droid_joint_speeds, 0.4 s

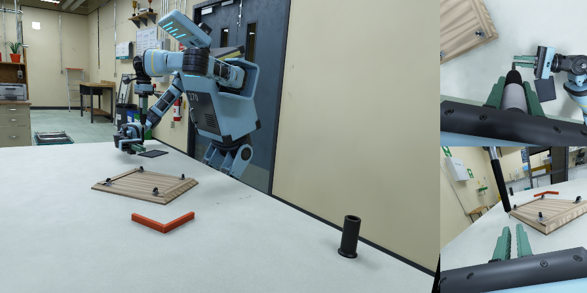R joints 56 13 -57 66 -50 58 -101, 450 91 78, -17 98 -4, 99 17 0, 12. L joints 122 30 -95 107 99 -87 76, 449 101 260, -1 1 -100, 0 -100 -1, 31. Torso joints 450. Base. Camera 966 1505 419, -55 -81 -20, -83 55 6

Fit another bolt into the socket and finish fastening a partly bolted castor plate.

[0.00, 0.00, 0.00, 0.00, 0.00, 0.00, 0.00, 0.90, 0.00, 0.00, 0.00, 0.00, 0.00, 0.00, 0.00, 1.00, 0.000, 0.015, 0.069, -0.004]
